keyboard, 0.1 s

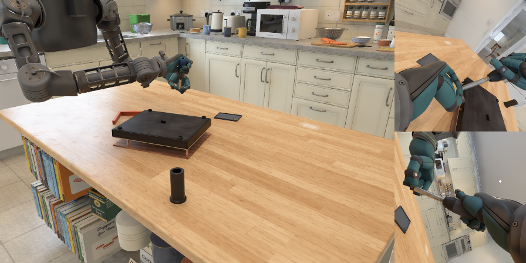R -14 280 1287, 88 46 11, 20 -58 79, 0, tips 64 97 78, 21 34 77, 5 29 63, -11 31 65. L -82 371 1367, -5 39 -92, -98 -20 -3, 0, tips 18 -41 105, 20 -54 107, 6 -45 63, -10 -43 56. Base. Camera 521, 0 38 92, 100 1 0

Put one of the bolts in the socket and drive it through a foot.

-
